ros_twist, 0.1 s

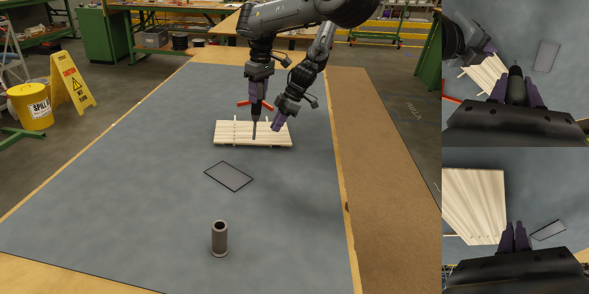R 265 -89 106, 37 9 -93, -23 97 0, 8. L 344 -43 242, 0 0 -100, 68 73 0, 35. Base. Camera 409 870 626, 5 -84 -54, -100 -6 1

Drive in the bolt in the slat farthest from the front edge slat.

right_twist: {linear: {x: 0.000, y: 0.000, z: 0.000}, angular: {x: 0.00, y: 0.00, z: 0.00}}
right_gripper: {position: 0.009}
left_twist: {linear: {x: 0.000, y: 0.000, z: 0.000}, angular: {x: 0.00, y: 0.00, z: 0.00}}
left_gripper: {position: 0.024}
cmd_vel: {linear: {x: 0.046, y: -0.051}, angular: {z: -0.09}}
